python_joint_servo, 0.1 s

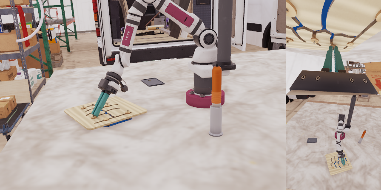R joints 0 46 115 114 32 -159, 489 94 43, 54 39 -74, -55 83 5, 6. Camera 439 1155 443, -13 -94 -31, -99 15 -6
arm.servo_j([0.005, 0.798, 2.002, 1.996, 0.563, -2.777])
arm.gripper.move(0.006)

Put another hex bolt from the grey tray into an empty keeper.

arm.servo_j([0.005, 0.799, 2.001, 1.993, 0.563, -2.774])
arm.gripper.move(0.004)
